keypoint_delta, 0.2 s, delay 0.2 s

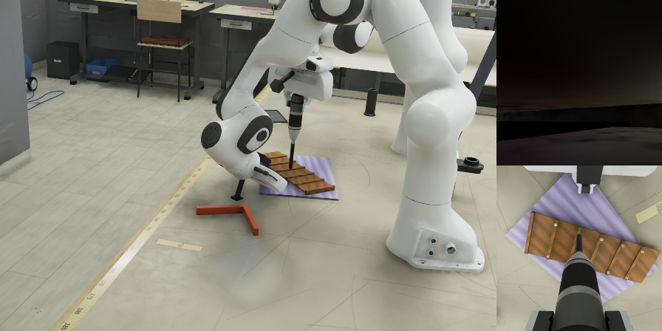R 167 465 1638, 0 100 0, -73 0 69, 37. L 95 679 1581, 55 65 53, -70 0 72, 0. Camera 701, 3 37 93, 100 -7 0

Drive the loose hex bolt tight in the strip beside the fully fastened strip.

R498510499474500525527500474 L502506500497500502503500496
